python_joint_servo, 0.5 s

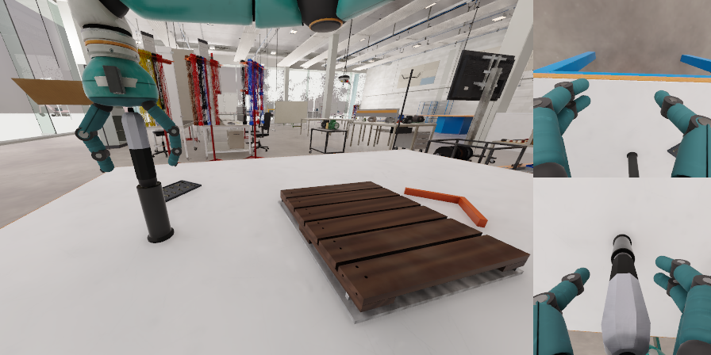R joints 111 34 -74 74 -87 91 -21, 551 -9 160, 0 -1 -100, -8 -100 1, 80, tips 0 -49 146, 12 48 146, -12 48 147. L joints 123 69 -115 68 -61 74 -1, 601 376 168, 0 0 -100, 96 -29 0, 79, tips 0 49 145, 12 -48 147, -12 -48 146. Torso joints 422. Base. Head -30 20. Camera 182 -47 236, 81 -47 -34, -50 -87 0
right.servo_j([1.933, 0.591, -1.297, 1.292, -1.517, 1.590, -0.370])
right.gripper.move(0.080)
right.move_thumb(0.000, -0.049, 0.146)
right.move_index(0.012, 0.048, 0.146)
right.move_middle(-0.012, 0.048, 0.147)
left.servo_j([2.151, 1.206, -2.011, 1.182, -1.066, 1.299, -0.022])
left.gripper.move(0.079)
left.move_thumb(0.000, 0.049, 0.145)
left.move_index(0.012, -0.048, 0.147)
left.move_middle(-0.012, -0.048, 0.146)
torso.move(0.422)
base.move(0.000, 0.000, 0.000)
head.move(-0.524, 0.348)

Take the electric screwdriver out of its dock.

right.servo_j([1.924, 0.589, -1.302, 1.293, -1.524, 1.580, -0.369])
left.servo_j([2.150, 1.206, -2.011, 1.182, -1.066, 1.299, -0.022])
left.gripper.move(0.080)
